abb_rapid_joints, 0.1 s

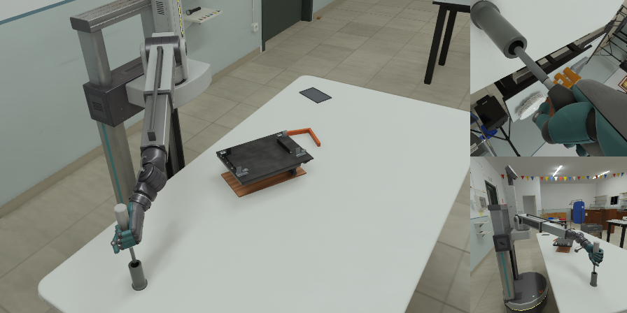R joints 52 81 242 -58 -28 -38, 494 -775 200, -41 -89 -18, 86 -31 -41, 0, tips 36 65 102, 19 31 74, 6 29 74, -8 26 68, -21 27 68. Torso joints 675. Base. Camera 1323 -1287 1103, -49 66 -57, 82 57 -4
MoveAbsJ [52.2,80.5,242.4,-58.3,-28.4,-38.5], vmax, fine, tool0;
g_MoveTo 0.0;
Set_thumb [36.4,65.1,101.8];
Set_index [19.2,31.4,73.5];
Set_middle [5.6,28.8,73.9];
Set_ring [-8.4,26.0,68.3];
Set_little [-20.6,27.2,68.0];
Set_torso [675.0];
Set_base [0.0,0.0,0.0];

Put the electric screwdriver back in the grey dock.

MoveAbsJ [52.3,78.3,251.3,-61.1,-27.2,-34.9], vmax, fine, tool0;
Set_thumb [34.2,68.6,100.1];
Set_index [20.1,30.3,67.4];
Set_middle [4.9,29.2,72.1];
Set_ring [-8.4,27.9,55.3];
Set_little [-17.6,28.2,54.9];
